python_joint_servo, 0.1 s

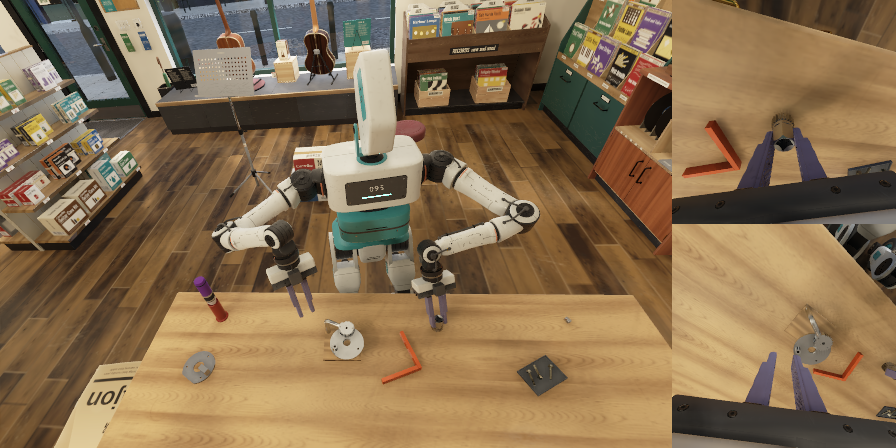R joints 66 60 -43 119 -99 102 -149, 452 -271 231, 29 11 -95, -34 94 0, 25. L joints 78 39 -99 123 47 -85 100, 445 148 49, 42 8 -91, -18 98 0, 30. Torso joints 329. Base. Camera 982 -147 1038, -74 0 -67, 9 99 -10
right.servo_j([1.147, 1.049, -0.758, 2.080, -1.720, 1.788, -2.599])
right.gripper.move(0.025)
left.servo_j([1.357, 0.677, -1.735, 2.140, 0.829, -1.479, 1.741])
left.gripper.move(0.030)
torso.move(0.329)
base.move(0.000, 0.000, 0.000)

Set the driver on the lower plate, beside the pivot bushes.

right.servo_j([1.146, 1.051, -0.757, 2.082, -1.719, 1.787, -2.599])
left.servo_j([1.375, 0.670, -1.715, 2.149, 0.862, -1.502, 1.737])
left.gripper.move(0.020)
